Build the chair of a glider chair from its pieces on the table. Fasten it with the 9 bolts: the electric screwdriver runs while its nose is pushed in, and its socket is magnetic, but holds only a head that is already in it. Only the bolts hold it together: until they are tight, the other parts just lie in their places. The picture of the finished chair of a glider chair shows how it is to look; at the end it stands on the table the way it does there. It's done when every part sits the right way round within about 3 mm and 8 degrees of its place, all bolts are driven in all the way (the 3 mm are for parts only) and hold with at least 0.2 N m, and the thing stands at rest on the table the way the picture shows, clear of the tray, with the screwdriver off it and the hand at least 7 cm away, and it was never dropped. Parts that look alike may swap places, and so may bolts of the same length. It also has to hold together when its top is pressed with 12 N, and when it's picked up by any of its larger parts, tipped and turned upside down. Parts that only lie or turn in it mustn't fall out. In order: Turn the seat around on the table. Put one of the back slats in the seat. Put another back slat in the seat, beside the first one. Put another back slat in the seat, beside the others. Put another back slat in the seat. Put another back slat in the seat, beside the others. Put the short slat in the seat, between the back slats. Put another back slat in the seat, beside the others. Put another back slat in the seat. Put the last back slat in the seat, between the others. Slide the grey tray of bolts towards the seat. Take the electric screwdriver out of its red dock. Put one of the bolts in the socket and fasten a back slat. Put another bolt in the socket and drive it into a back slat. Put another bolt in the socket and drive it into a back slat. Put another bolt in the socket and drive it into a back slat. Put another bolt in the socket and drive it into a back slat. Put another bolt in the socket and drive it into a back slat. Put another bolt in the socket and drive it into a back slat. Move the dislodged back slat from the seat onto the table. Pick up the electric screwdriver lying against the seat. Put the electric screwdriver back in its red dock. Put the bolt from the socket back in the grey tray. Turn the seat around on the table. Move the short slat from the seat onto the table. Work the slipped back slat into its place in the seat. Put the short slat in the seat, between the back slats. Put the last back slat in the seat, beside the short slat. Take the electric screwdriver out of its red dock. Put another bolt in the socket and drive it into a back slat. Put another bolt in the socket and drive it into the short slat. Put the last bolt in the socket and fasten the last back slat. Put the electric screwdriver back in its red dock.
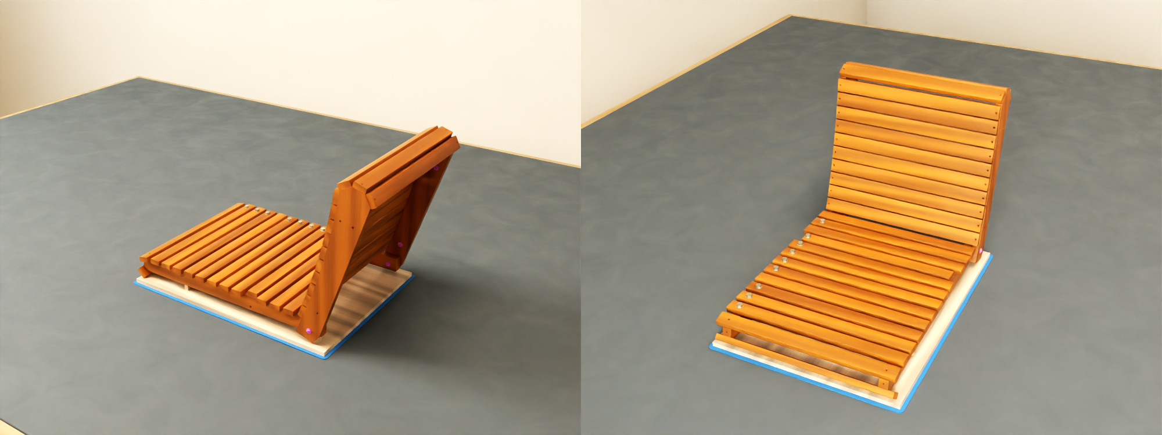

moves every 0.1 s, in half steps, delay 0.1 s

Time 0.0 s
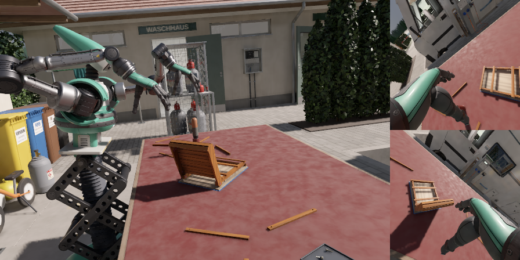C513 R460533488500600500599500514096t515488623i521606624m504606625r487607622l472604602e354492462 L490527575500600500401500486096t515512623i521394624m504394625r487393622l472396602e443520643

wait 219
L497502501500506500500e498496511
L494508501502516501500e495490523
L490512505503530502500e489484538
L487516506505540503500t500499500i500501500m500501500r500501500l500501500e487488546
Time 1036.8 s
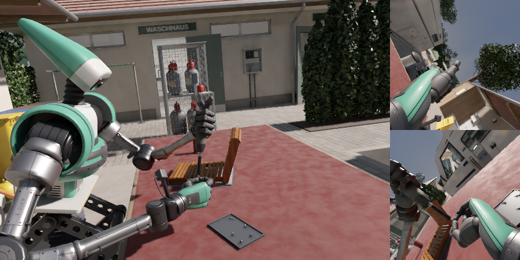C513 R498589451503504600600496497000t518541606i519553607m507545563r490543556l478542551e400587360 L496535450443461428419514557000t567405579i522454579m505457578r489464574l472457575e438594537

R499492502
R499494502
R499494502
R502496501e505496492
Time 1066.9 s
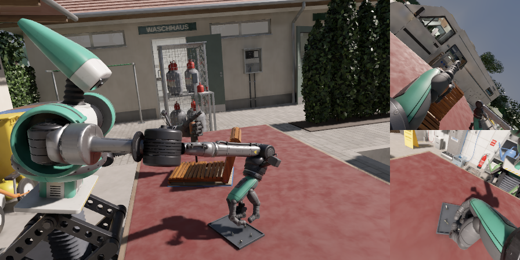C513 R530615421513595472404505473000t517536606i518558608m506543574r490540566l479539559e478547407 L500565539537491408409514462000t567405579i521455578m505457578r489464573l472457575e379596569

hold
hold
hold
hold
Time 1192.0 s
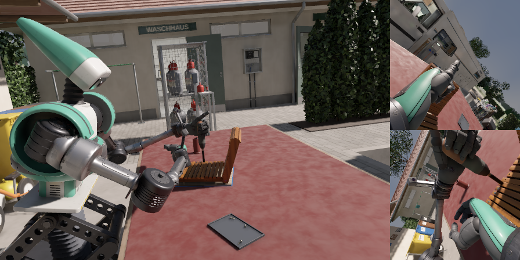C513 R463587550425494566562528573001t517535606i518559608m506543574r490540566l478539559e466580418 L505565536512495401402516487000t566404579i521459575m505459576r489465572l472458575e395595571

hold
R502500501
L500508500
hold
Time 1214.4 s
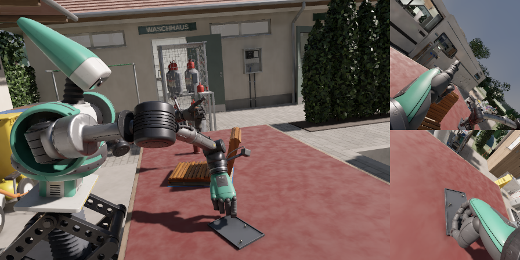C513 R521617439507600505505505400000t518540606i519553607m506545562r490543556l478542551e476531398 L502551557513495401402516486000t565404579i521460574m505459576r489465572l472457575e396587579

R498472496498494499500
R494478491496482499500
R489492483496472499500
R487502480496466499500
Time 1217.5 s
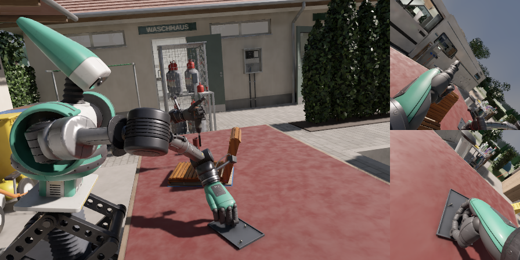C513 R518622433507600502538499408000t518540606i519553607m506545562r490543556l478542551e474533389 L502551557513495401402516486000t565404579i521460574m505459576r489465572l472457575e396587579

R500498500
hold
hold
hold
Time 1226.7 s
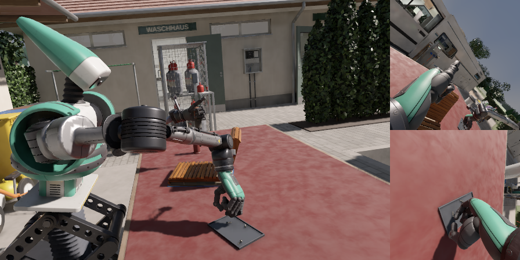C513 R514613436446584493576545453001t518536607i519559608m506544574r490540566l479539560e472531386 L502551557513495401402516486000t565404579i521460574m505459576r489465572l472457575e396587579

R502492504525446531500
R502492504526446529500
R503494502529446526500
R505492503532446524500
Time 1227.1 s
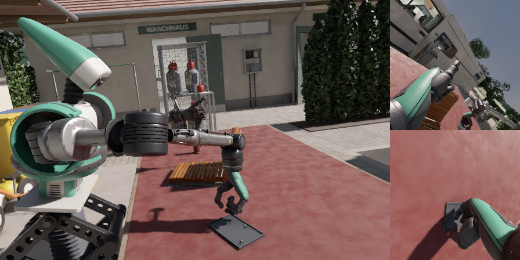C513 R514611437432571481573568496001t518536607i519559608m506544574r490540566l479539560e473535387 L502551557513495401402516486000t565404579i521460574m505459576r489465572l472457575e396587579

R507492500535446520500
R506494499537446517500e500516500
R506494499538446515500
R507492497538446511500
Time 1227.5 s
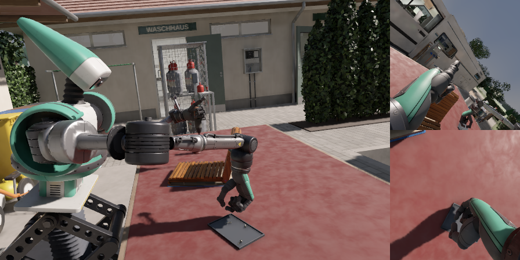C513 R515610437431567473559574533001t518536607i519559608m506544574r490540566l479539560e473538387 L502551557513495401402516486000t565404579i521460574m505459576r489465572l472457575e396587579

R508494495541448507500
R509494494544450502500
R509496494545450501500
R509498494545450496500
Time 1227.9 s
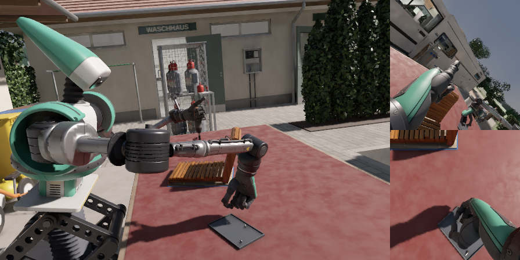C513 R517609437438572468536562570001t518536607i519559608m506544574r490540566l479539560e473542387 L502551557513495401402516486000t565404579i521460574m505459576r489465572l472457575e396587579

R510498492548452493500
R510500492547456490500e493516488
R510500492546460487500
R509502494540464486500
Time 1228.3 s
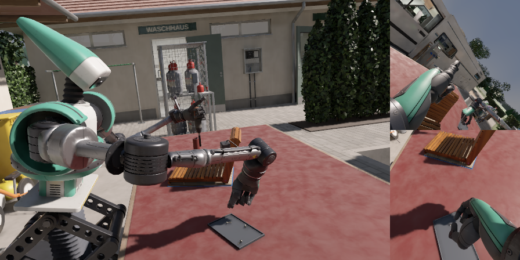C513 R519609435451584475511534593001t518536607i519559608m506544574r490540566l479539560e472547385 L502551557513495401402516486000t565404579i521460574m505459576r489465572l472457575e396587579

R508504491536470485500
R507508493532476488500
R506512494528480487500
R504516498519486489500
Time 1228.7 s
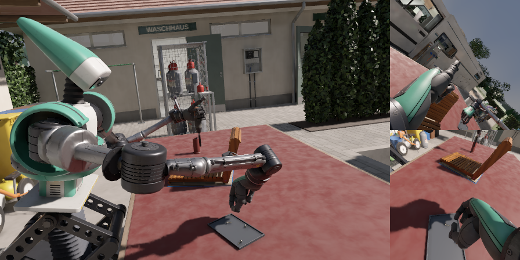C513 R522611435464593489492509599001t518536607i519559608m506544574r490540566l479539560e470550383 L502551557513495401402516486000t565404579i521460574m505459576r489465572l472457575e396587579

R501522498510492495500
R498520499
hold
hold
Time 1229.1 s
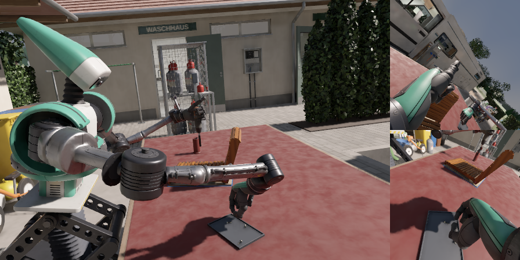C513 R522615435469595495485500599001t518536607i519559608m506544574r490540566l479539560e470553383 L502551557513495401402516486000t565404579i521460574m505459576r489465572l472457575e396587579

R500500500
hold
hold
hold
hold
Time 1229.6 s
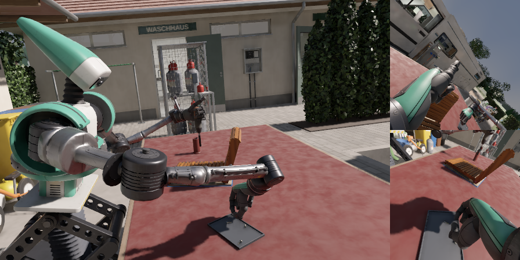C513 R523615435469595495485500599001t518536607i519559608m506544574r490540566l479539560e470553383 L502551557513495401402516486000t565404579i521460574m505459576r489465572l472457575e396587579

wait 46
R502498497499502497500
R508494491500510493500
R518490483500520488500t500503500i500496500
R526488474501528484500t499504500i500495500
R533488471500534481500t500504500i501495500e476484456
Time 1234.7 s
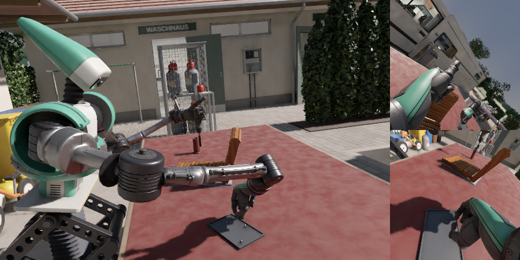C513 R525614433472596497491501600000t518536607i519558608m506544574r490540566l479539560e468553380 L502551557513495401402516486000t565404579i521460574m505459576r489465572l472457575e396587579

R534488470500536481500t500503500i501495500
R531492475500532481500t500503500
R523510479500526486500t500504500
R514522485499516490500t500502498i500497498l500500499
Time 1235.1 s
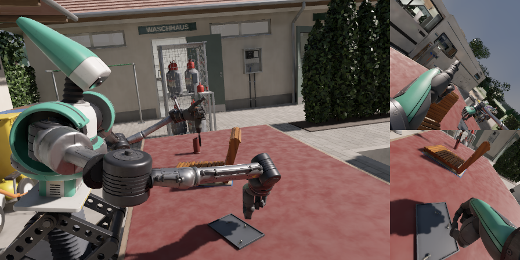C513 R532612428484599502515500599000t518540607i519552609m506544574r490540566l479539560e463550372 L502551557513495401402516486000t565404579i521460574m505459576r489465572l472457575e396587579

R507528493501508496500t501505497i501494496m500500497r500501498l500500498
R501524498t501506496i501492495r500500497l501500497
Rm500500497r500500497
Rm500500497r500500497l501500497
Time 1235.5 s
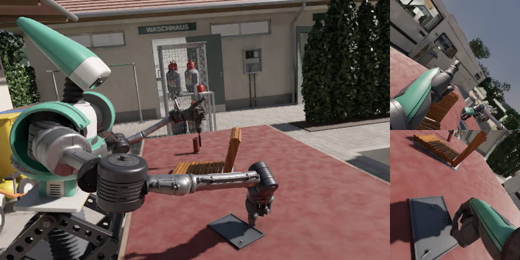C513 R534617426489599503522500597000t517541606i519551608m507544572r490540564l479539558e462552370 L502551557513495401402516486000t565404579i521460574m505459576r489465572l472457575e396587579

R498500499m500500497r500500497
R498500499m500500497r500500497l500500498
Rm500500497r500500497l500500498
Rm500500497l500500498
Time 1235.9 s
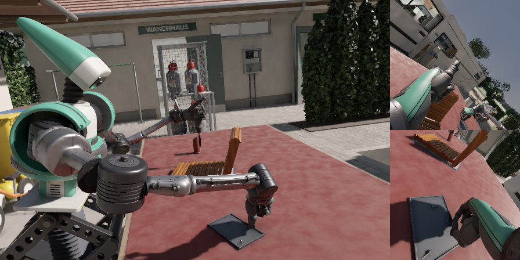C513 R534618426489599503522500598000t517541606i519551608m507544568r490540561l479539555e462552370 L502551557513495401402516486000t565404579i521460574m505459576r489465572l472457575e396587579

Rm500500497r500501497l500501498
Rm500500497l500501498
hold
R500502500m500501498r500501499l500501499
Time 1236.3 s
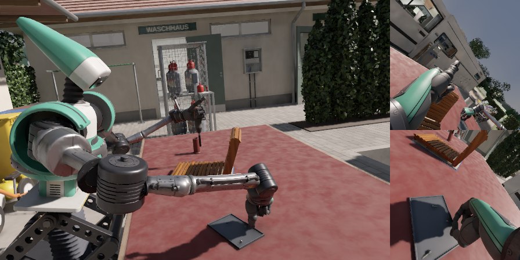C513 R534618426489599503522500598000t517541606i519551608m507544564r490541557l479540552e462552370 L502551557513495401402516486000t565404579i521460574m505459576r489465572l472457575e396587579

R500508500l500501499
R498512499r500501499
R498512499r500501499l500501499
R498506499r499501499
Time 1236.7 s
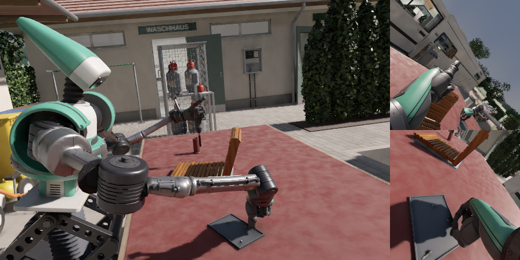C513 R534619426489599503522500598000t517541606i519551608m507545563r490542557l478541551e462553371 L502551557513495401402516486000t565404579i521460574m505459576r489465572l472457575e396587579

R494502501r499501499
R489500502
R487500501r500501500
R487498501
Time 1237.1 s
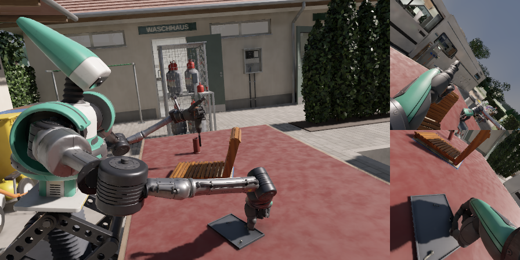C513 R532621426489599503522500598000t517541606i519551608m507545563r490543556l478542551e461553370 L502551557513495401402516486000t565404579i521460574m505459576r489465572l472457575e396587579

R490498501
R489500502
R489500502
R489500502
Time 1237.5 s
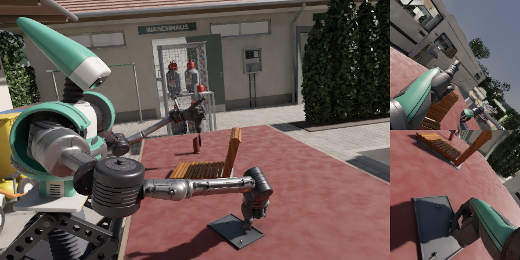C513 R531621427489599503522500598000t517541606i519551608m507545563r490543556l478542551e460553369 L502551557513495401402516486000t565404579i521460574m505459576r489465572l472457575e396587579

R489498502
R487500501
R487498501
R492496502
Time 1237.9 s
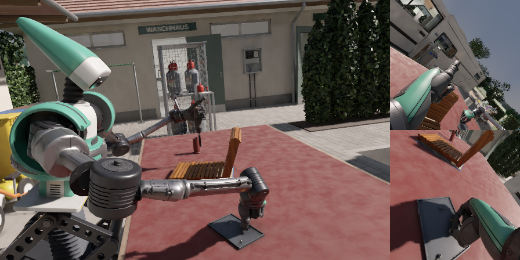C513 R529621427489599503522500598000t517541606i519551608m507545563r490543556l478542551e459553367 L502551557513495401402516486000t565404579i521460574m505459576r489465572l472457575e396587579

R500488500
R507476497i501495497l500500501
R509460497t500502498i500500498m500500503r500498504e504480498
R508450498t500497500i499505500m500497506r500496505l501499504
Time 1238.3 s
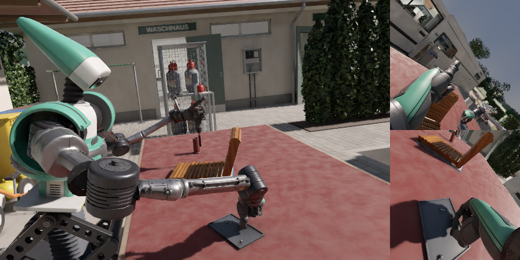C513 R528619427489599503522500598000t517541606i519551608m507545563r490543556l478542551e458552366 L502551557513495401402516486000t565404579i521460574m505459576r489465572l472457575e396587579

R508446498t500495500i499507500m499499510r500498509l501496506
R507456497l501498507
R504476498r500501504
R500492500m500500502r500500502l500500502
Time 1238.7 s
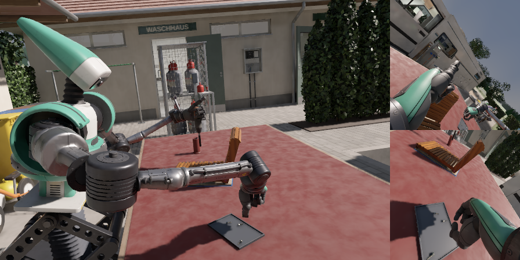C513 R530608427489599503522500598000t517536606i518558608m506543572r490540565l479539558e459548366 L502551557513495401402516486000t565404579i521460574m505459576r489465572l472457575e396587579

Rl500500501
Rm500500501
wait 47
R500500500500496500500
R499504502501488506500
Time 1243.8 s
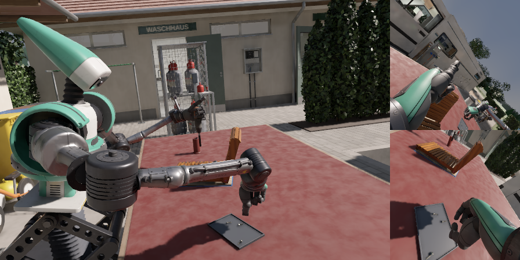C513 R530608427489599503522500598000t517536606i518558608m506543574r490540566l479539559e459548366 L502551557513495401402516486000t565404579i521460574m505459576r489465572l472457575e396587579

R497508505504478512500
R496508507505472515500
R496508507505470515500
R496508507503472514500
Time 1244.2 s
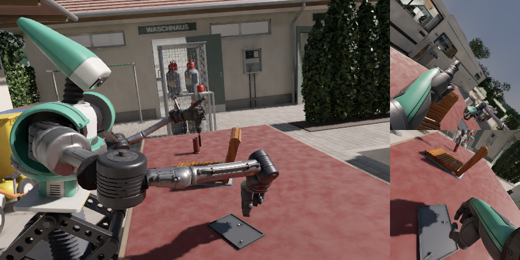C513 R530609428482598503510499600000t517536606i518558608m506543574r490540566l479539559e463550371 L502551557513495401402516486000t565404579i521460574m505459576r489465572l472457575e396587579

R496508507505472515500
R496508507505472515500
R495512508503474514500
R493522510
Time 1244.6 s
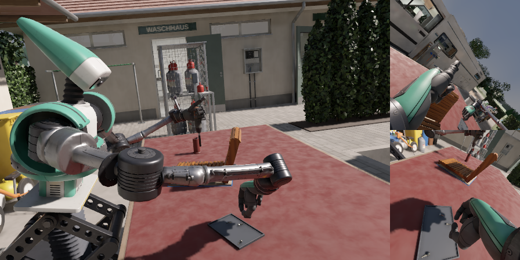C513 R528611429472596502490495599000t517536606i518558608m506543574r490540566l479539559e469552382 L502551557513495401402516486000t565404579i521460574m505459576r489465572l472457575e396587579

R492532509
R492538505
R496534502500500500500
R500520500e504502512
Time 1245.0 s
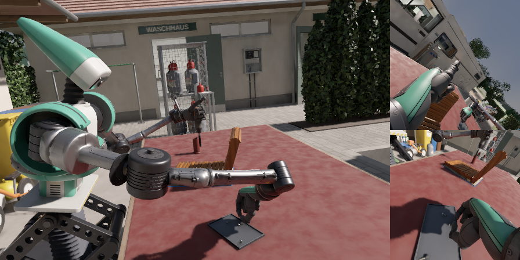C513 R527617431468595500484494599000t517536606i518558608m506543574r490540566l479539559e471555388 L502551557513495401402516486000t565404579i521460574m505459576r489465572l472457575e396587579

hold
hold
hold
hold
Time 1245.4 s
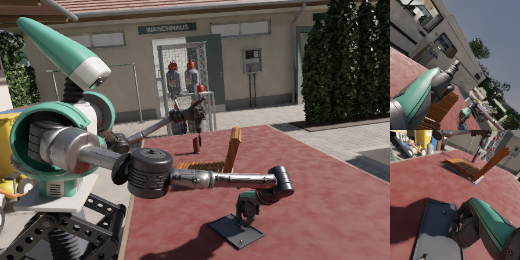C513 R527619431468595500484494598000t517536606i518558608m506543574r490540566l479539559e472556390 L502551557513495401402516486000t565404579i521460574m505459576r489465572l472457575e396587579

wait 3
R498500499
R498502499
R498506499
R500506500
